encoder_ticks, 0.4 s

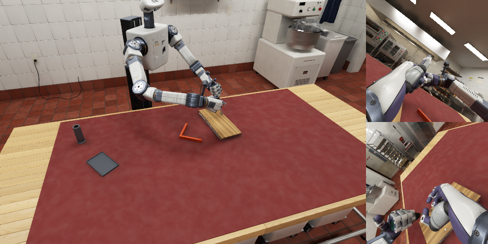R joints 57 40 -40 57 113 -67 23, 682 -230 180, -22 92 -32, 95 13 -29, 6, tips 18 32 106, 18 62 108, 6 43 74, -10 40 66, -21 39 59. L joints 44 3 -54 64 -9 25 116, 605 -196 197, -14 -99 4, -87 10 -49, 0, tips 66 -95 79, 22 -43 76, 5 -41 75, -11 -38 74, -29 -45 75. Torso joints 626. Base. Camera 1061 -1288 833, -40 70 -59, 87 50 0
2693,2504,1594,2700,3336,1288,2311,6,18,32,106,18,62,108,6,43,74,-10,40,66,-21,39,59,2552,2080,1431,2781,1943,2336,3373,0,66,-95,79,22,-43,76,5,-41,75,-11,-38,74,-29,-45,75,626,0,0,2048

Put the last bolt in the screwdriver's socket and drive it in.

2693,2504,1594,2700,3337,1288,2310,5,17,33,107,18,62,108,6,44,74,-10,40,66,-21,39,59,2563,2090,1423,2801,1945,2318,3386,0,64,-96,80,22,-43,71,5,-42,70,-11,-40,71,-29,-45,75,626,0,0,2048
